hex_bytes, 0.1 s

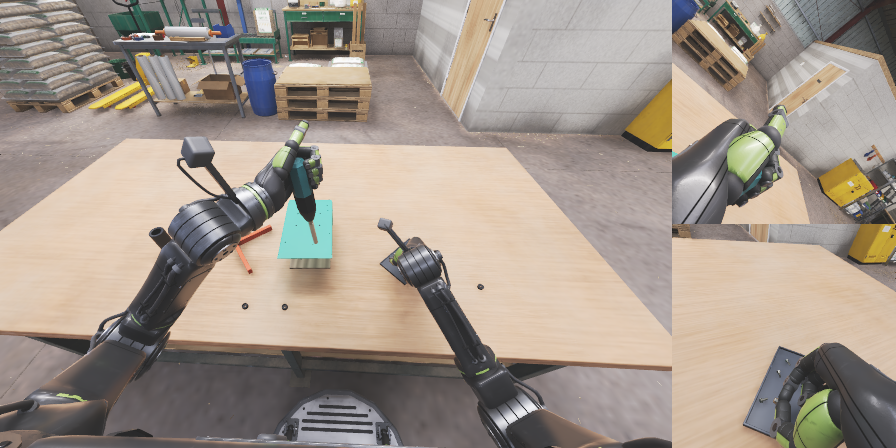R 172 548 382, -28 91 31, 75 0 66, 0, tips 18 39 106, 20 51 108, 7 44 67, -10 42 59, -21 40 54. L 0 212 343, 97 0 24, 24 -1 -97, 0, tips 54 -100 78, 22 -36 69, 5 -36 73, -11 -36 74, -28 -44 78. Base. Head 2 47. Camera 1366, 0 73 68, 100 0 0

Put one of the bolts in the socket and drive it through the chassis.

8327EB7C3860844751FFF800800800800800800800800800800800800800800800800800800800800800FFF800800800800800800800800800800800800800800800800800800800800
